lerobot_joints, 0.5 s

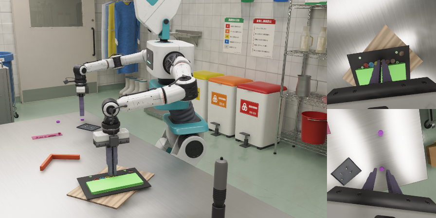R joints 71 43 -79 87 76 -88 44, 512 -243 805, 0 0 -100, 0 -100 0, 34. L joints 31 81 -41 84 83 -80 -77, 388 569 795, 0 0 -100, -97 -23 0, 5. Torso joints 330. Base. Camera 458 1838 1400, -20 -94 -27, -98 20 1
{"right_j1.pos": 71.3, "right_j2.pos": 42.6, "right_j3.pos": -78.7, "right_j4.pos": 87.3, "right_j5.pos": 76.3, "right_j6.pos": -87.5, "right_j7.pos": 43.7, "right_grip.pos": 27, "left_j1.pos": 31.1, "left_j2.pos": 81.4, "left_j3.pos": -41.2, "left_j4.pos": 83.8, "left_j5.pos": 83.4, "left_j6.pos": -79.5, "left_j7.pos": -77.4, "left_grip.pos": 4, "t1.pos": 329.6, "forward.pos": 0.0, "left.pos": 0.0, "turn_left.pos": 0.0}

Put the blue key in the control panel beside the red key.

{"right_j1.pos": 71.3, "right_j2.pos": 42.5, "right_j3.pos": -78.7, "right_j4.pos": 87.2, "right_j5.pos": 76.3, "right_j6.pos": -87.6, "right_j7.pos": 43.7, "right_grip.pos": 27, "left_j1.pos": 30.4, "left_j2.pos": 81.0, "left_j3.pos": -41.5, "left_j4.pos": 83.5, "left_j5.pos": 83.2, "left_j6.pos": -78.5, "left_j7.pos": -77.4, "left_grip.pos": 6, "t1.pos": 329.6, "forward.pos": 0.0, "left.pos": 0.0, "turn_left.pos": 0.0}
